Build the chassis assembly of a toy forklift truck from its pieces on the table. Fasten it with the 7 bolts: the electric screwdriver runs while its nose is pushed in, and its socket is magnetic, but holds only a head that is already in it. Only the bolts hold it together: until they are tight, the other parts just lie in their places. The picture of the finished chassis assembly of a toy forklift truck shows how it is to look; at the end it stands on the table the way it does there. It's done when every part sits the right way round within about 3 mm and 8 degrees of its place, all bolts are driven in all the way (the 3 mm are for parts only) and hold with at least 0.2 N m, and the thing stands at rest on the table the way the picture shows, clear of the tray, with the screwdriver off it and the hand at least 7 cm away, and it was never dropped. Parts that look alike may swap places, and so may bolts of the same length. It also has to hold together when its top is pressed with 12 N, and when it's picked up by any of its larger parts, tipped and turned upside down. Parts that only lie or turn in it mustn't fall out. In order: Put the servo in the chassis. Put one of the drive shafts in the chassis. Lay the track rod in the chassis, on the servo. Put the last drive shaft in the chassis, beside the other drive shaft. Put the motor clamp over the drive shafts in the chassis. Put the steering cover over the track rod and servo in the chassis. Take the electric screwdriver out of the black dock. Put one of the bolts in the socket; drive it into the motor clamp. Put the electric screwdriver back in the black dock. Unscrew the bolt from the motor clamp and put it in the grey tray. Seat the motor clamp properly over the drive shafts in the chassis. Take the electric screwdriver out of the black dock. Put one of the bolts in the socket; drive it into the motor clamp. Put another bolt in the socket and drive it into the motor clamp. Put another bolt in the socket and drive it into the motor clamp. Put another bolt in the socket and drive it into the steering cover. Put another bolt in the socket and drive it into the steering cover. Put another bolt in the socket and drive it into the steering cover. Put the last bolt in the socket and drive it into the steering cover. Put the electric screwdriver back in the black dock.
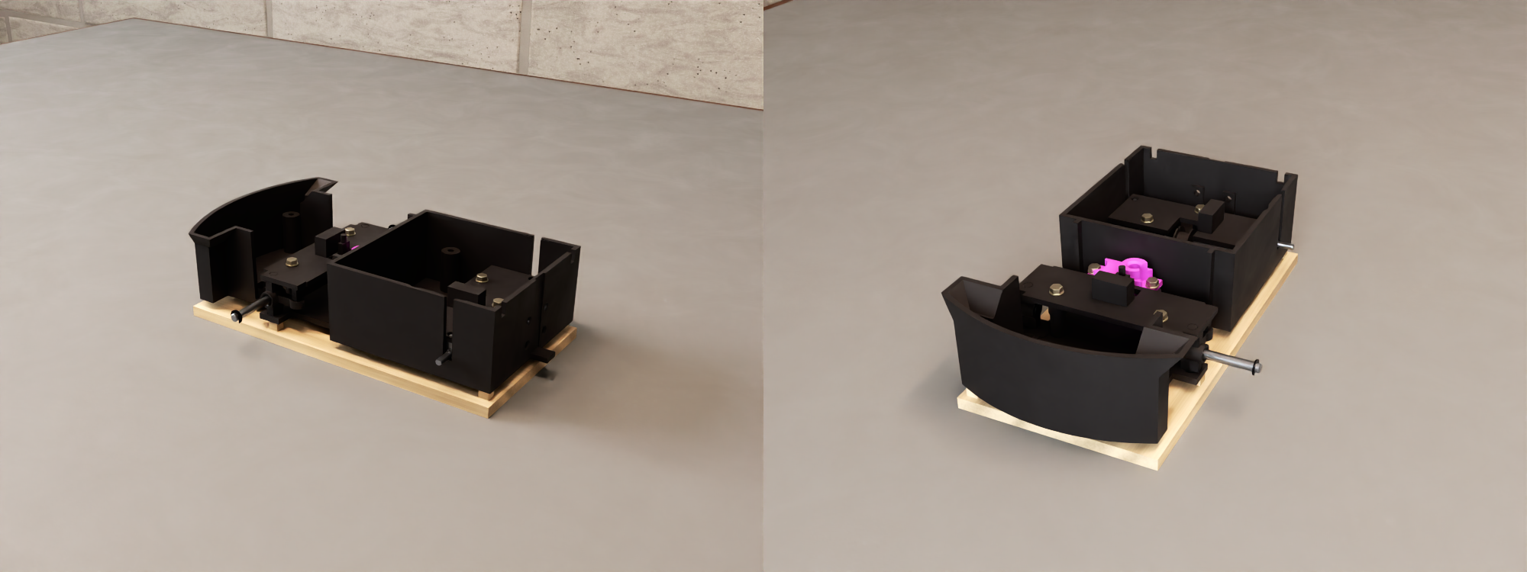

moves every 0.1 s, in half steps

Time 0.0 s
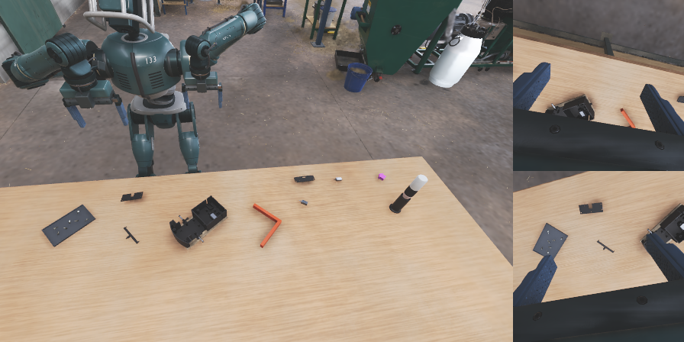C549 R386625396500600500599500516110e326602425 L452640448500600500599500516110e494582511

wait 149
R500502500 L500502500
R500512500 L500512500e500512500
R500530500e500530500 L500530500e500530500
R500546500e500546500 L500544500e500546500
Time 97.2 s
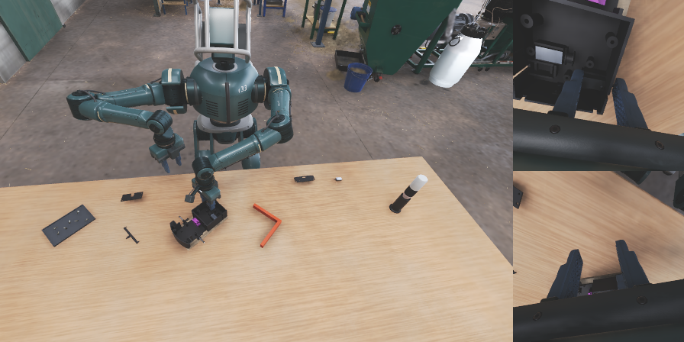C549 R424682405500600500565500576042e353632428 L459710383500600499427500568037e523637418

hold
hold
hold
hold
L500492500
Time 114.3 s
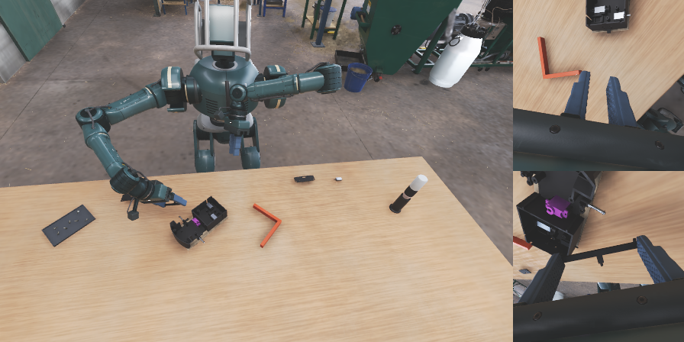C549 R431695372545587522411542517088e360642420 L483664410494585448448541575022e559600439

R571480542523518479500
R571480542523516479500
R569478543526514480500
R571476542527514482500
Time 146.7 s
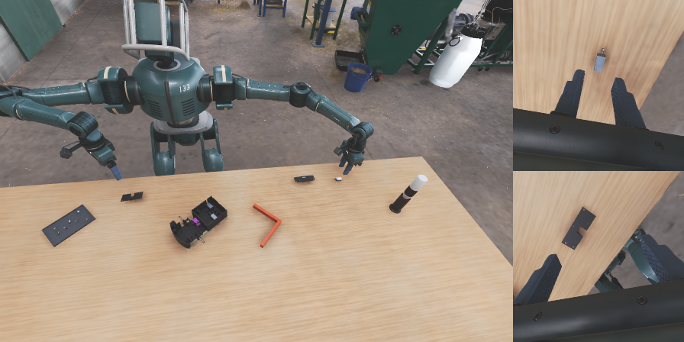C549 R369682397500600500421500561097e298627421 L602698427500600500481500598034e548640479

hold
hold
hold
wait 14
L500502500500500500503
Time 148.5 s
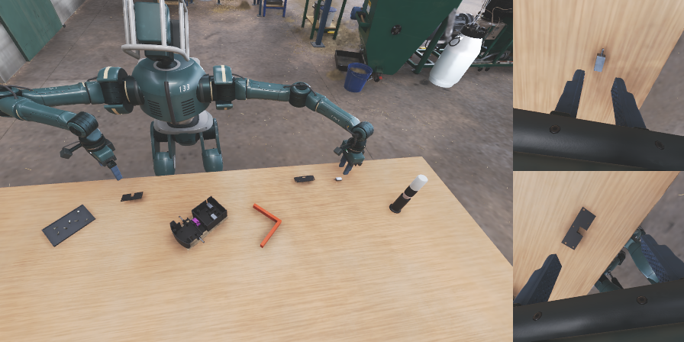C549 R369682397500600500421500561097e298627421 L602698427500600500481500598034e547640479

L500512500
L499524503500500500493
L499542503500500500492
L500556504500498500500
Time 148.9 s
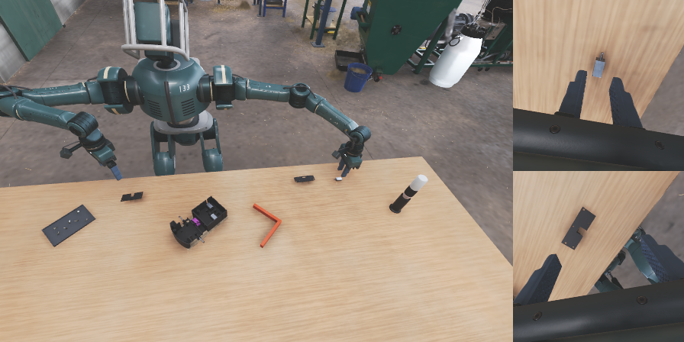C549 R369682397500600500421500561097e298627421 L602705428500600500481500598029e547641479

L501556502500498500497
L503550501500500500496
L502538499500500500500
L500528500
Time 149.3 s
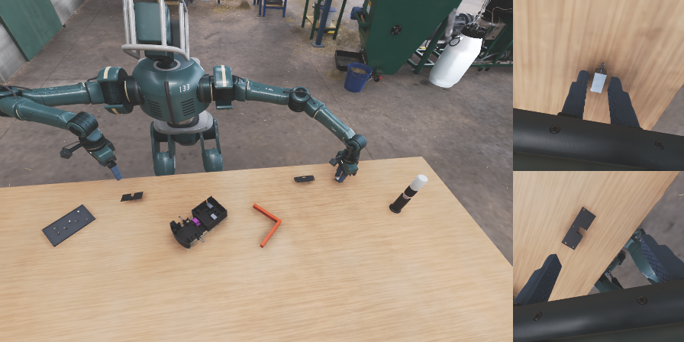C549 R369682397500600500421500561097e298627421 L602714428500600500480500598025e547644477

L498514501
hold
hold
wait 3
L500500500500500500496
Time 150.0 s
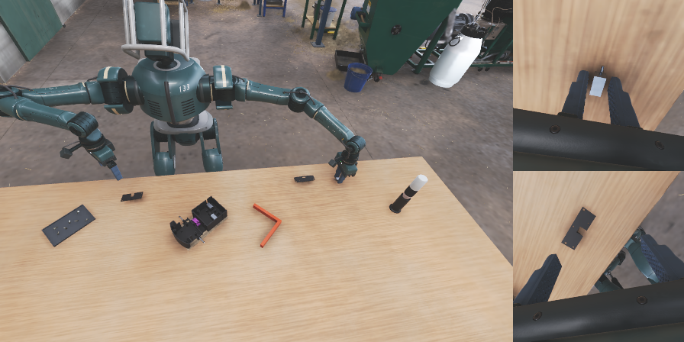C549 R369682397500600500421500561097e298627421 L602715428500600500480500598025e547645477

hold
L500500500500500500496
L500500500500500500496
hold
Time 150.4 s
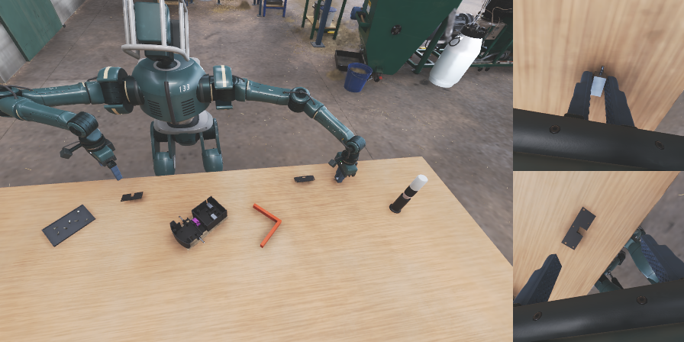C549 R369682397500600500421500561097e298627421 L602715428500600500480500598017e547645477

L500500500500500500496
hold
L500500500500500500496
hold
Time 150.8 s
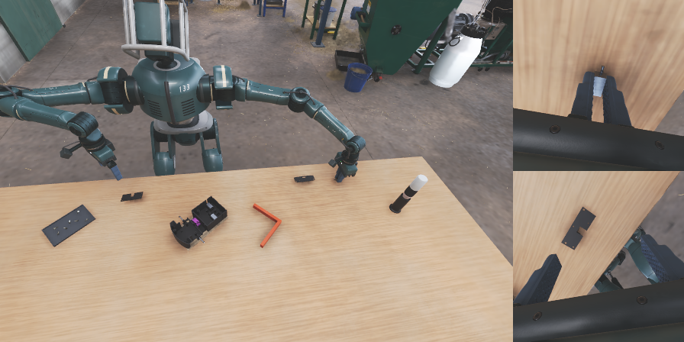C549 R369682397500600500421500561097e298627421 L602715428500600500480500598013e547645477

hold
hold
L500500500500500500505
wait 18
R505500497501502497496 L500494500
R518498495503508487500 L501480502
R531496491506512477496 L496464500499498503500
R536494486508516471496 L481448494498496505500
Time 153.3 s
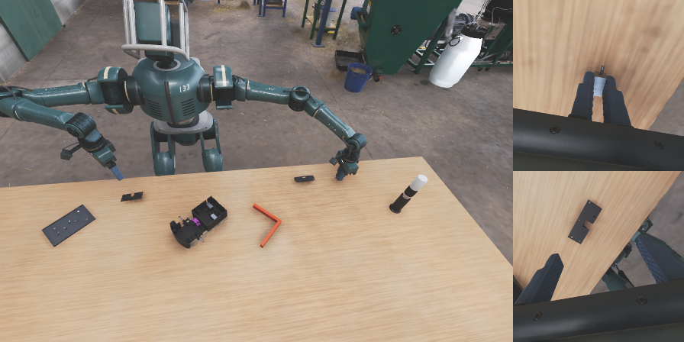C549 R372681396507600501423504564092e297628421 L602713428500600500480500598012e547643478

R538494482508516471496 L460444487501492511500
R539494484509516469496 L432458481501484520500
R540494486509516470496 L412474473500478527500
R539492484509518470495 L400482473502478530500
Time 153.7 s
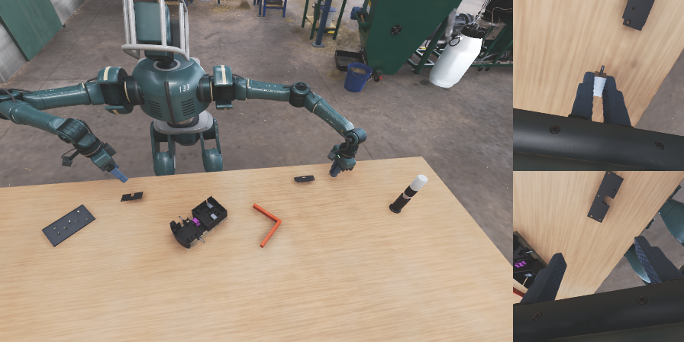C549 R381680392531595506435517574084e296631422 L589702424487599499470497595012e548641482

R541492483511516469500 L399484474502478530500
R539494484514516470496 L399486474502478530500
R540494486514516470500 L398488472505478531500
R540492486514514470495 L400488473505478531500
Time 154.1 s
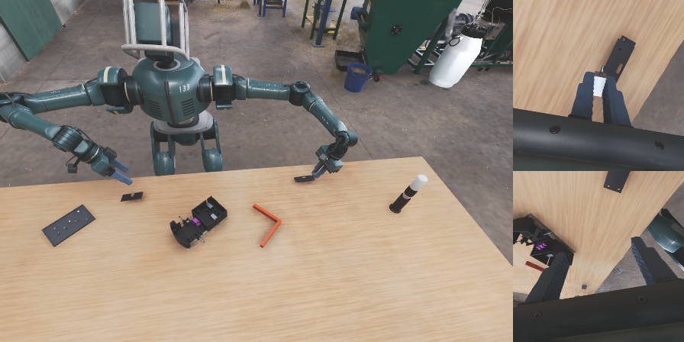C549 R390678389552585509450522584076e296634421 L567699419466594498456486589012e548642485

R539492484514514470500 L400486473507478530500
R542492485515514472496 L399484471508478532500
R542490485517512471500 L398484469509480531500e499496494
R542488485517510471495 L402486472509480531500
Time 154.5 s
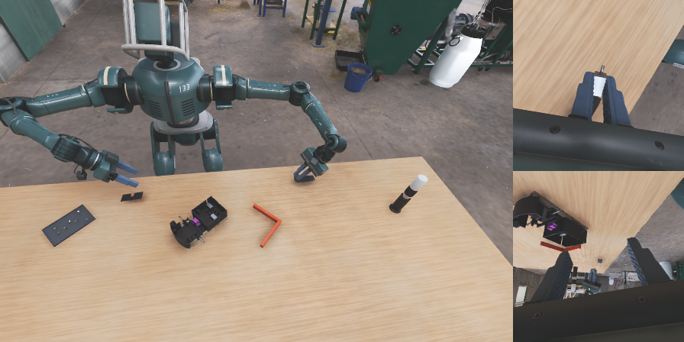C549 R398677386568573511462522590067e297637420 L548696414449586496448473581012e548642485

R539488484518512470500 L400484473511480530500
R536488486519510472496 L405482473512482532500
R535488484519510472500 L406480470512484532500
R536490483519510472496 L404482471514484531500
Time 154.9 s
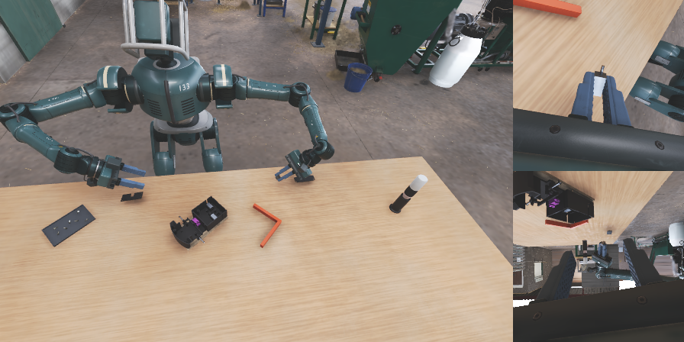C549 R406674383583554515473516595058e299641417 L527693408431573495446454571012e548642482

R536490483519508472500 L401480470514484531500e500498482
R536490483519508472500 L402478472516484530500
R536490483519506472500 L404478471516486530500
R531490486518504475500 L405482473516488530500
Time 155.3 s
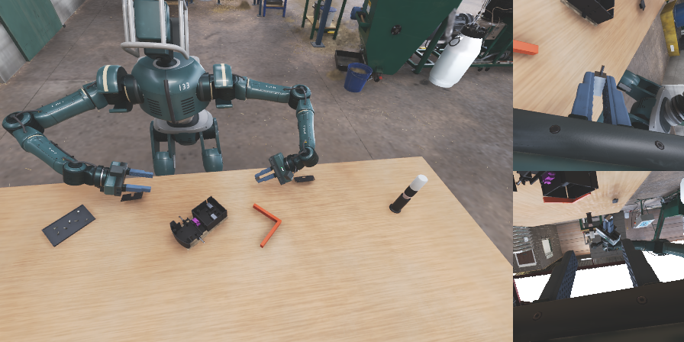C549 R415672378594531516482505598054e303648414 L503688401416554494453432556012e547643478

R523490488515504481500 L405484473516488530500e495504469
R511496494508504489503 L405484473518490531500
L405484473518490531500
R500502500500500500500 L407484472520492530500e491512457
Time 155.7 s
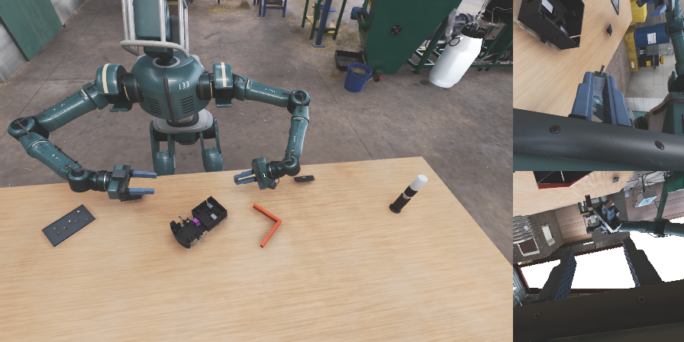C549 R418671377597521515484500599057e304652413 L482684395406534493466416543012e546645470

R500498500500500500495 L408480471520492530500
R500498500500500500500 L407478469518494531500
L407478472518494531500
L407480472520496530500
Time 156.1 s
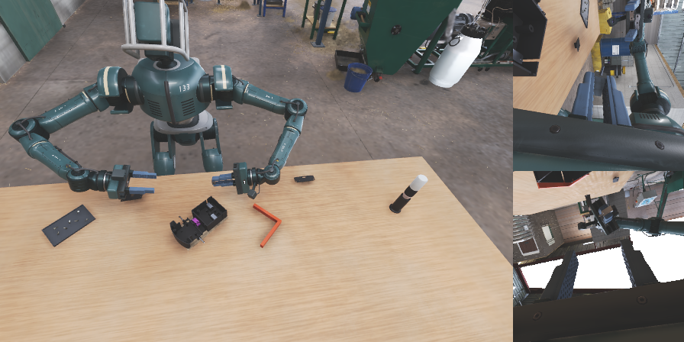C549 R418670377597521515484500599052e304653413 L465680389402516493483406530012e542649459

L408480474520498530500e472526442
Re501492497 L408480475520500530500
L413480475519500528500
L418480477519500528500
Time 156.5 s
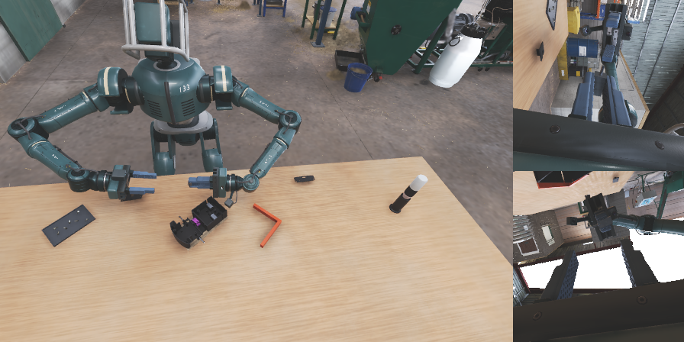C549 R418670377597521515484500599052e304652412 L442675383401493493507401513012e535655447

L431484479516500526500
L449488484512500519500
L468492490507500510500
L484498495
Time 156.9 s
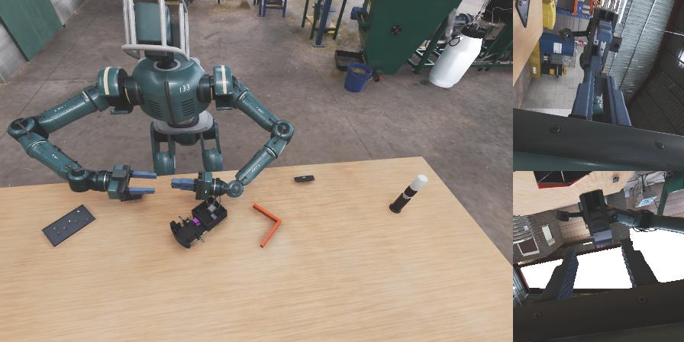C549 R418670377597521515484500599052e304652412 L430673380402479492520402503012e529661440

hold
hold
hold
hold
B500502500
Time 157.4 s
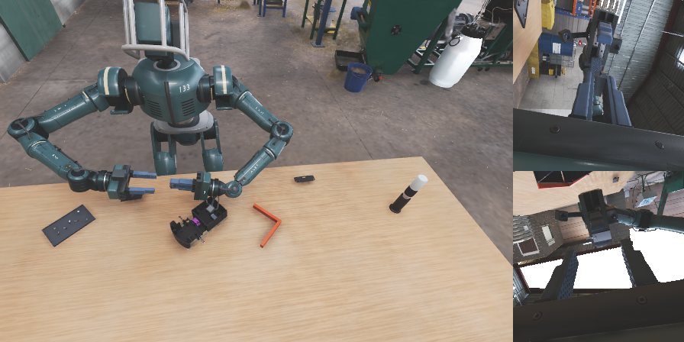C549 R418670377597521515484500599052e304652412 L430673380403479492521402503012e528662440

B500506500
B500512500
B500519500
B500525500
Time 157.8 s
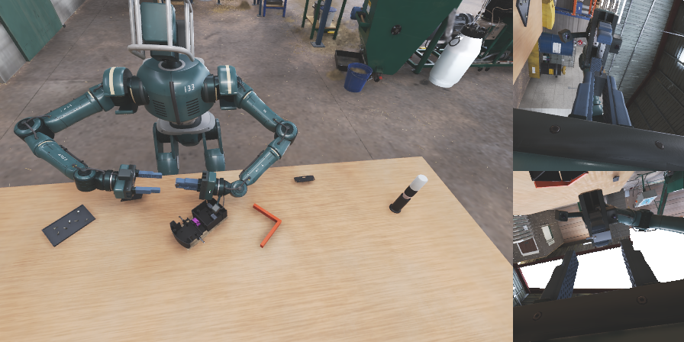C549 R424670378597521515484500599052e309652413 L436673381402479492520402503012e533662440

B500529500
B500531500
B500533501
B500535501
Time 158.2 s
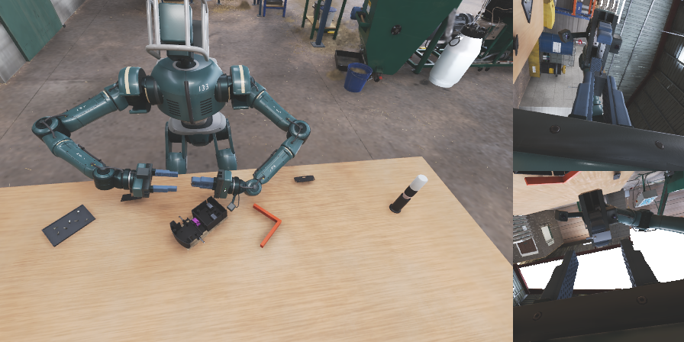C549 R438670380597521516484500599052e322652415 L450673383402479492520402503012e546662443

B500534500
B500532500
B500529500
B501524500
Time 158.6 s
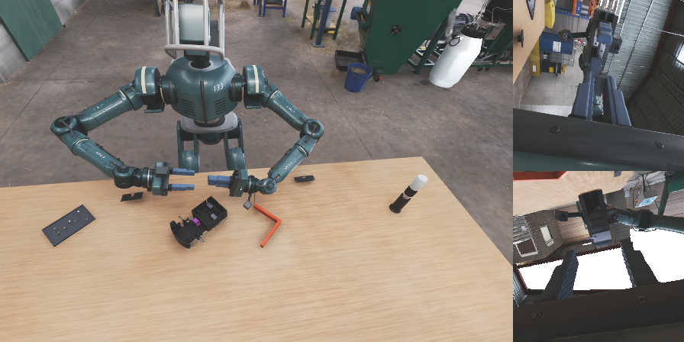C549 R452670382597521516484500599052e336652417 L463673385403479492521402503012e560662445

B501519500
B500513500
B499507500
hold
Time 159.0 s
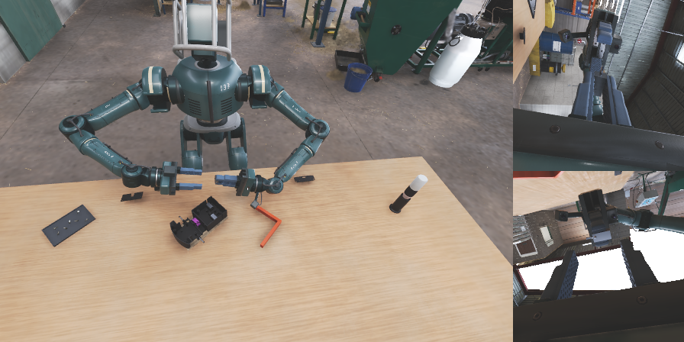C549 R456670383597521516484500599052e342652418 L468673386403479492521402503012e567662446

hold
hold
hold
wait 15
R507502501500500500503
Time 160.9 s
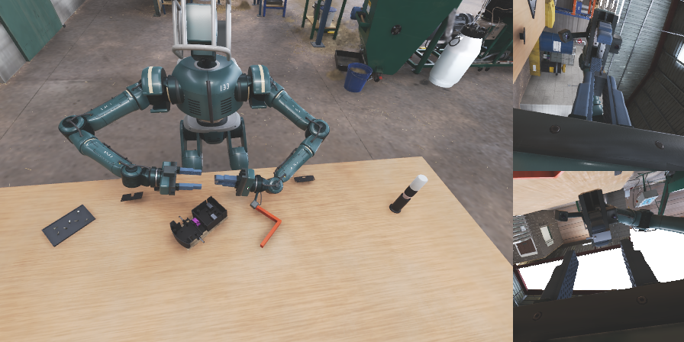C549 R456670383597521516484500599052e342652418 L468673386403479492521402503012e566662446

R521504505
R536508508500500500496
R548510511501500497500
R548510509501500497496
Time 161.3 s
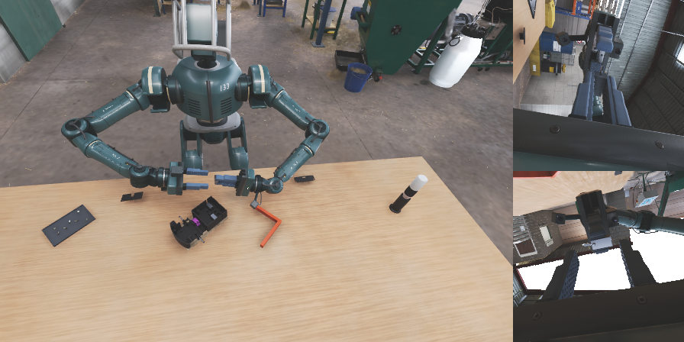C549 R463672385597520516484500599050e346653415 L468673386403479492521402503012e566662446

R539508507
R524506503
hold
hold
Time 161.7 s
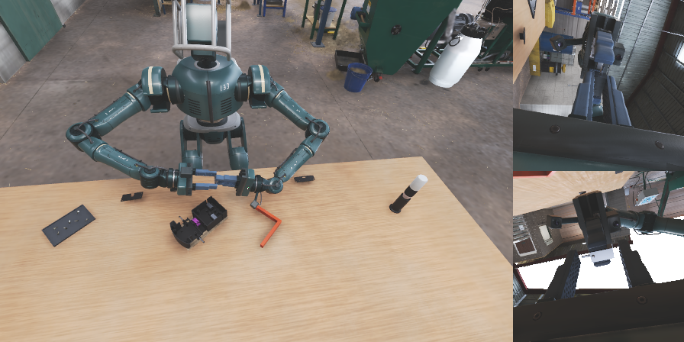C549 R469673386597520516484500599047e350654413 L468673386403479492521402503012e566662446

R500500500
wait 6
R502498499
R503498496
hold
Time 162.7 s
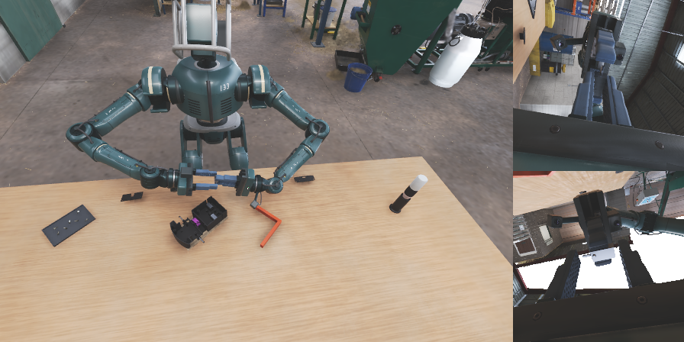C549 R469673385597520516484500599047e350654412 L468673386403479492521402503012e566662446

hold
R500498500
hold
R500500500
R500500500500500500495
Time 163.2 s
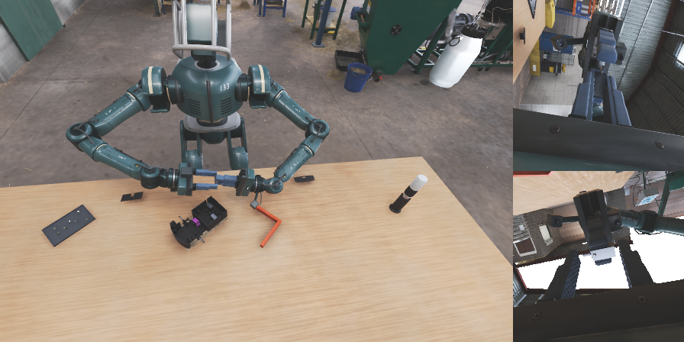C549 R469673385597520516484500599047e350654412 L468673386403479492521402503012e566662446

hold
R500500500500500500495
R500500500500500500495
R500500500500500500495
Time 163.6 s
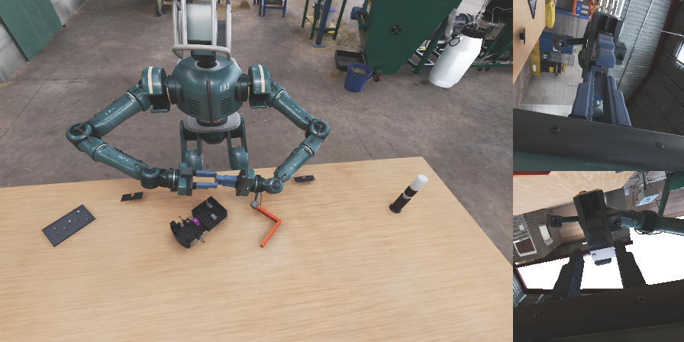C549 R469673385597520516484500599038e350654412 L468673386403479492521402503012e566662446

R500500500500500500495
hold
R500500500500500500495
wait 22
L500500500500500500515
L500500500500500500509
